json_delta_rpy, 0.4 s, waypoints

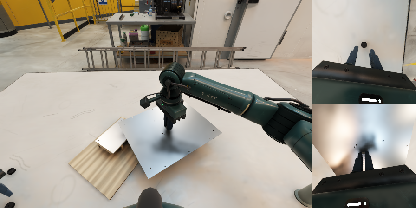R 470 -61 95, 0 0 -100, 87 49 0, 8. L 255 422 55, 0 0 -100, -87 49 0, 34. Base. Camera 114 -3 506, 76 -3 -65, -3 -100 0

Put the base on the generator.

{"right": {"position": {"x": -27.4, "y": 161.0, "z": 2.2}, "rotation": {"roll": 0.4, "pitch": -0.1, "yaw": 21.1}, "grip": 0.00}, "left": {"position": {"x": -0.2, "y": 0.0, "z": 0.1}}, "base": {"forward": -0.1, "left": 0.2, "turn_left": 0.0}}
